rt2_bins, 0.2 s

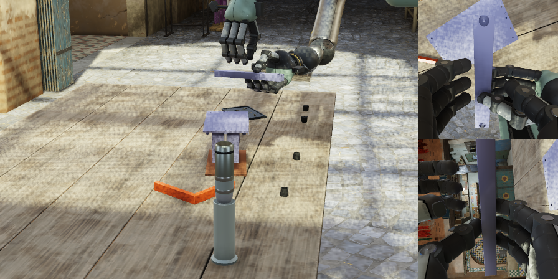R 405 3 230, 42 91 0, 0 0 -100, 9, tips 0 -14 144, 23 14 147, 0 13 147, -23 12 146. L 443 -11 276, 0 0 -100, -42 -91 0, 38, tips 0 28 145, 23 -28 146, 0 -28 146, -23 -28 146. Camera 193 1647 568, 19 -94 -29, -98 -20 -1

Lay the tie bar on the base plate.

0 128 128 128 128 128 128 255 128 128 128 128 127 127 128 128 128 128 128 128 128 128 125 128 128 128 171 128 128 128 128 128 128 128 128 128 128 128 128
